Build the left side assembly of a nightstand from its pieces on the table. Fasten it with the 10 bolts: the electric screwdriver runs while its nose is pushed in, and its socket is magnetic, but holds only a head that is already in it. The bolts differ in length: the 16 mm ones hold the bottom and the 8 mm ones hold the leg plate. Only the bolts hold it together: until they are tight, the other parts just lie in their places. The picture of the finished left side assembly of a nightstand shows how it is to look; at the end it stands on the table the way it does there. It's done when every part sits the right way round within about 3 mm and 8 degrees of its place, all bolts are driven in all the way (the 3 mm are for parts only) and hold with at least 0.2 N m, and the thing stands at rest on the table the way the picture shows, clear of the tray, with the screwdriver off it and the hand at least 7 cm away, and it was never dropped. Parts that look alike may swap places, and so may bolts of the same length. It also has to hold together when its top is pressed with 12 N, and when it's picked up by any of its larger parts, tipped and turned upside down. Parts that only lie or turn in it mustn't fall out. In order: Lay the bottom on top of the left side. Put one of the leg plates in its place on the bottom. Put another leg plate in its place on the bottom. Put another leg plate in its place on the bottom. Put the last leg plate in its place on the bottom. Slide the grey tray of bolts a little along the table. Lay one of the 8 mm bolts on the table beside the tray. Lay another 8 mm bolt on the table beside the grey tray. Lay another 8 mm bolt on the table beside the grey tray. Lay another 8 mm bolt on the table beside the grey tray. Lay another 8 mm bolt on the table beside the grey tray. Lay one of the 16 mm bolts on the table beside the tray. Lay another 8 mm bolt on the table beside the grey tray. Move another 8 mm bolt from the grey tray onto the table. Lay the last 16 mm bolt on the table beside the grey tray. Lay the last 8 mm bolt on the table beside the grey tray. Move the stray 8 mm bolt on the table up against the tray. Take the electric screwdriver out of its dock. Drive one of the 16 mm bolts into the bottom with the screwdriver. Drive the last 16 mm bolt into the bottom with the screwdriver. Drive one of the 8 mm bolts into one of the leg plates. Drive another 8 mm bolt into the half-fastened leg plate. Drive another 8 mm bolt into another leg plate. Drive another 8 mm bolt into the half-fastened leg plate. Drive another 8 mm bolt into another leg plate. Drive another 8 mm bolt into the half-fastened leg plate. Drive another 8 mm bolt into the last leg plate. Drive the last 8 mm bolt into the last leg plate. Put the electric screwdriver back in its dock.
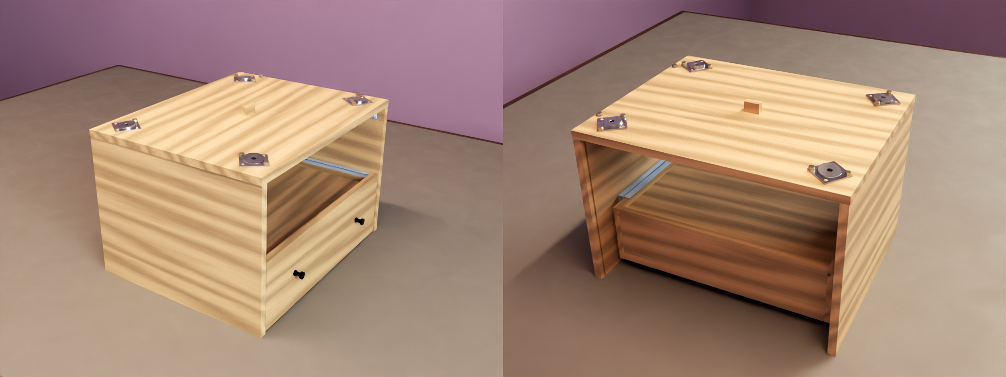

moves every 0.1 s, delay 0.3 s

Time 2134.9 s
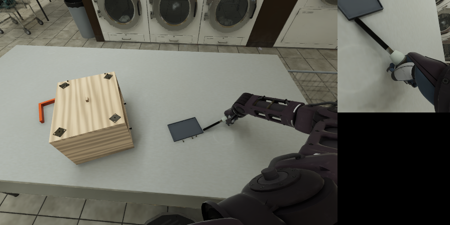C551 R575657359535591477469535588000t530553586i516530559m505529559r492526555l482525553e592571299 E474551

R499498499
R500494499i501509487
R502492500
R505493503r500510490
R508497506
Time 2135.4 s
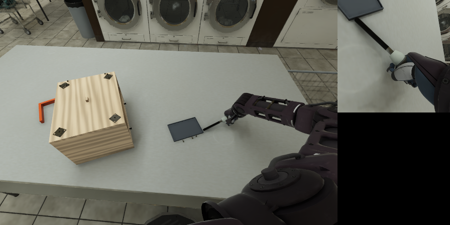C551 R575656359535591477469535588000t529553586i516530559m505529559r492526555l482525553e592571299 E474551

R510498507
R508498506r499510490
R504498504
hold
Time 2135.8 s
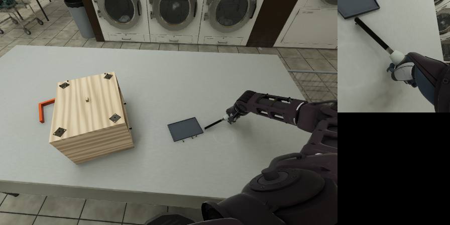C551 R577654360535591477469535588000t529553586i516530559m505529559r493526555l482525553e593570299 E474551

hold
hold
hold
Ri502509487r498510490
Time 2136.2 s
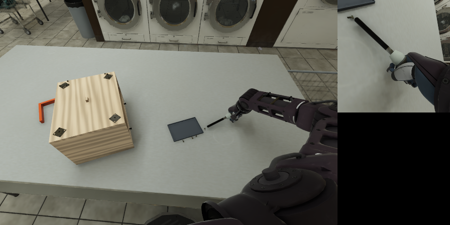C551 R579654362535591477469535588000t529553586i516530559m505529559r493526555l482525553e592571299 E474551

hold
hold
hold
hold
hold
hold
Ri501509487r499510490
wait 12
Ri500509487
hold
hold
hold
hold
hold
Ri501509487
hold
hold
hold
hold
hold
hold
hold
hold
hold
hold
Ri502509487
hold
hold
Rr500510490
hold
hold
Rl500509486
Rr499510490
Ri501509487
R499497499
R499488499r498510490
R499478499
R495476495498505501500
R489481489495511503500
R482489482491518505500
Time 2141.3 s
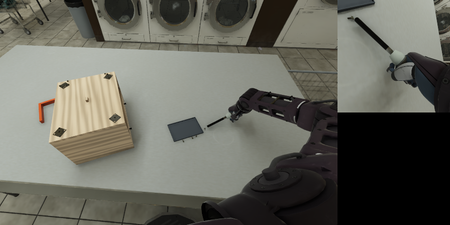C551 R579653362535591477469535588000t530553586i517530559m505529559r493526555l482525553e593569299 E474551

R478494476488523506500
R476497472486526507500
R475498470486527507500i500509487
R475498469486527507500
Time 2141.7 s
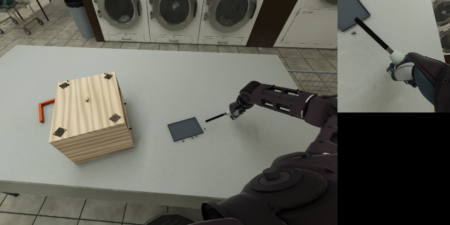C551 R575645358527590466481540590000t530553586i517530559m505529559r492525555l482525553e594565298 E474551

R475498469486527507500
R477498469485527507500
R478498469485527507500
R477498470486527507500
